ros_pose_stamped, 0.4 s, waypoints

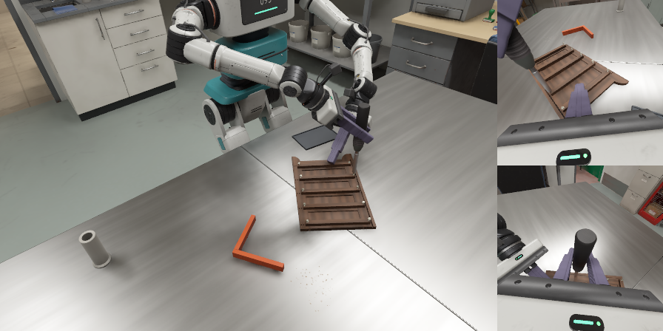R 677 -82 169, 49 59 -64, 77 -64 0, 31. L 588 -104 37, 25 -78 -57, -95 -30 0, 0. Base. Camera 1119 -747 703, -65 41 -64, 58 81 -8
right_pose: {position: {x: 0.6772, y: -0.0818, z: 0.1691}, orientation: {x: -0.820, y: -0.384, z: -0.386, w: 0.180}}
right_gripper: {position: 0.0309}
left_pose: {position: {x: 0.5884, y: -0.1042, z: 0.0366}, orientation: {x: 0.714, y: -0.525, z: 0.374, w: 0.272}}
left_gripper: {position: 0.0000}
base: {forward: 0.0000, left: 0.0000, turn_left: 0.000}

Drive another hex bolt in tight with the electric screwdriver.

right_pose: {position: {x: 0.6782, y: -0.0829, z: 0.1652}, orientation: {x: -0.820, y: -0.384, z: -0.384, w: 0.180}}
right_gripper: {position: 0.0000}
left_pose: {position: {x: 0.5869, y: -0.1021, z: 0.0260}, orientation: {x: 0.716, y: -0.528, z: 0.368, w: 0.270}}
